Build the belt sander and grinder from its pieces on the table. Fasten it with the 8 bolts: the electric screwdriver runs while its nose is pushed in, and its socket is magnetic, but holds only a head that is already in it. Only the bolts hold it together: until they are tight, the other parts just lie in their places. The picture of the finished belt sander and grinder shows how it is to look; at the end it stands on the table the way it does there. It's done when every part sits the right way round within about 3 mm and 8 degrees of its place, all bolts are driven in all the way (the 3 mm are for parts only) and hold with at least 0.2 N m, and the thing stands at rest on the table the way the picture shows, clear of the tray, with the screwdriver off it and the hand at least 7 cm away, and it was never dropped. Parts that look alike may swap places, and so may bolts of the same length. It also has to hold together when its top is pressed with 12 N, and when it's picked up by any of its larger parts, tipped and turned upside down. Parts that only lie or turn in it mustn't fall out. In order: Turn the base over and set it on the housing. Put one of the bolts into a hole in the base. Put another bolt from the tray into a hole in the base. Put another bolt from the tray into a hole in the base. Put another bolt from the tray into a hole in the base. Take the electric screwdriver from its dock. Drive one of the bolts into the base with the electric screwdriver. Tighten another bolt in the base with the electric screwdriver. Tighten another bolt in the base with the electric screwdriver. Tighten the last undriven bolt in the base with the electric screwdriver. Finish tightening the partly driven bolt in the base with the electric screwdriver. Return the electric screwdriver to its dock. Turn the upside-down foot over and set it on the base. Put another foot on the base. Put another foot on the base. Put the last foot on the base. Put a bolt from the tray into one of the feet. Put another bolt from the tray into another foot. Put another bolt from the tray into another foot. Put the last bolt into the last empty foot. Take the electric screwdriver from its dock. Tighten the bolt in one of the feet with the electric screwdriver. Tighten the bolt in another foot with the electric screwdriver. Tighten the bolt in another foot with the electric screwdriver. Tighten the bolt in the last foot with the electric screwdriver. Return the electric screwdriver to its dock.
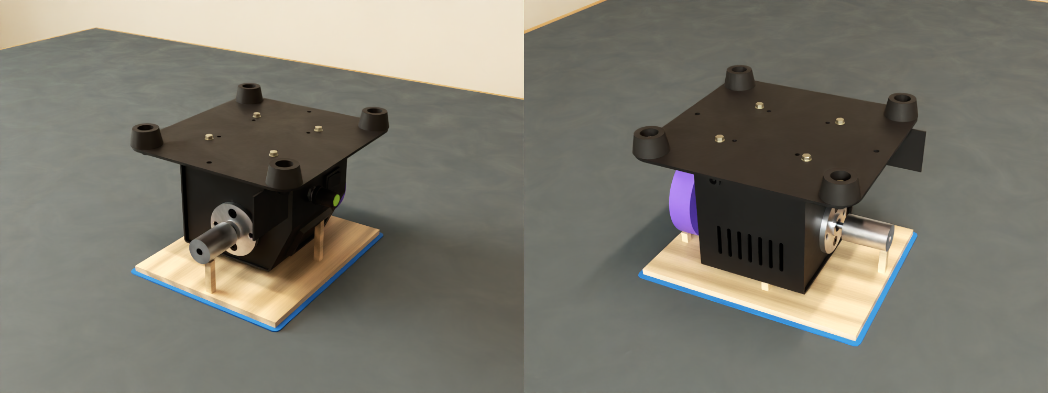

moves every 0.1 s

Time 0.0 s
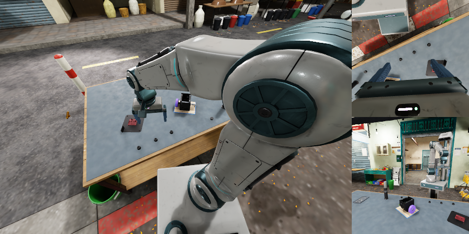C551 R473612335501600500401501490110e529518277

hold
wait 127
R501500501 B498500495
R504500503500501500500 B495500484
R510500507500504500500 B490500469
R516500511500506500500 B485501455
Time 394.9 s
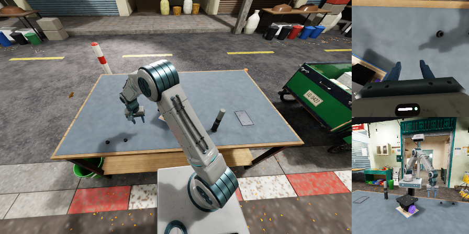C551 R436664369502600501401502486051e488549324

R462520473500520500500
R464520474500518501500
R467518474500517501500
R471515475500516500500
R474515477500514500503
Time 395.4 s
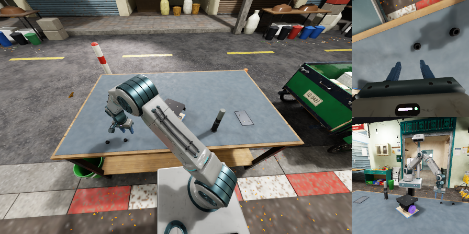C551 R419674355502600500402502518051e473557317

R478514480500512500500
R483511483500509500497
R489511489500506500500
R496512496
R500509499
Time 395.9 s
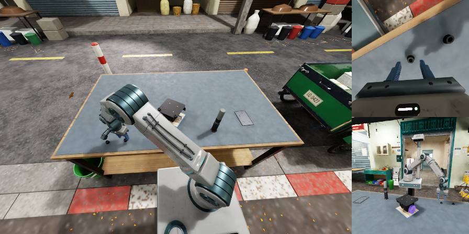C551 R413681349502600500405502530051e466562313

R500503500
hold
hold
hold
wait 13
R500502500
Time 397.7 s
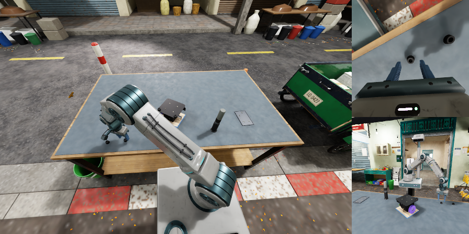C551 R412681349502600500405502530051e466563313

R499507500
R498511500500500500492
R499513500
R500511500501500500493
R500509500
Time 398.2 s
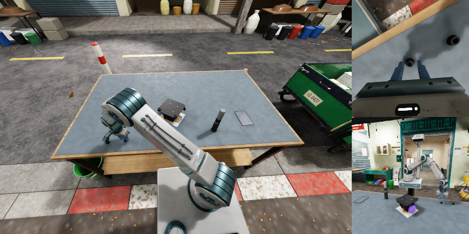C551 R412686349502600500405502530036e464566314

R500506499
hold
hold
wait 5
R500501500
R500502500
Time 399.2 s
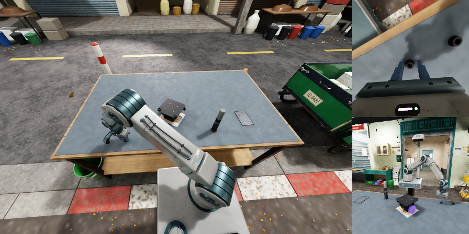C551 R412688349502600500405502530036e463567314

R500502500
R500502500
hold
R501501500
R501501500
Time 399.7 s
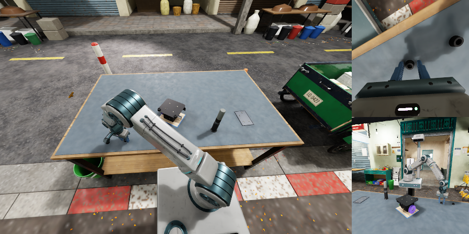C551 R412689349502600501405502530036e463568314

R501502500
R500500500
hold
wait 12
R500500500500500500464
hold
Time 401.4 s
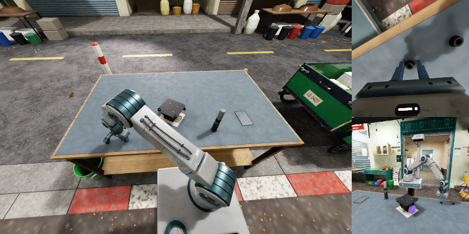C551 R412689349502600500405502530024e463568314

hold
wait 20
R501499500
R501493501
R501485502
R508480509499502500500
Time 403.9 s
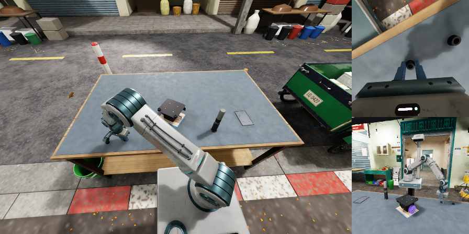C551 R412686349502600501405502530024e464566314

R518480518499503500500
R526479526500505500500
R530479529500506500500
R531478533500506500500
R532478536500506500500
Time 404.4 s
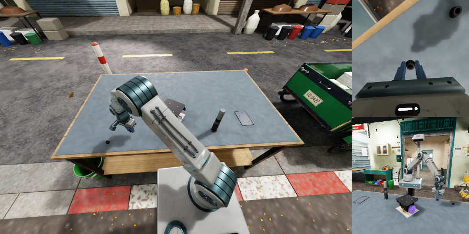C551 R425675363502600500408502538024e474558319

R533478535500506500500
R533478533500506500500
R534477532500506500500
R534477531500506500500
R533477532500506500500
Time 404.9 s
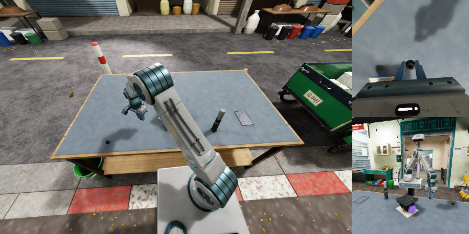C551 R442663380501600500412501548024e486551324

R532478532500506500500
R533479533500507500500
R534479535500507500500
R535486536500506499500
R534493537500506499500
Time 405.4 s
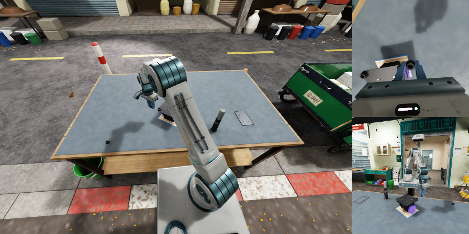C551 R460652398501600499419501558024e495550330

R533499537500507500500
R533501536500507501500
R532501534500506500500
R530499533501506500500
R527499530501506500500
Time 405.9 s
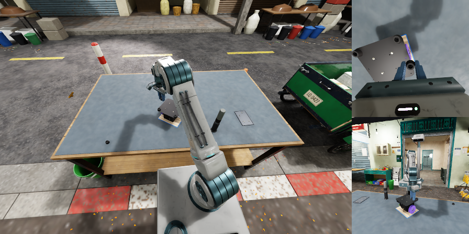C551 R477652416501600499426502567024e502557340

R525501526500505500500
R518505519500503500500
R511511512500502500500
R505513505
R502513502
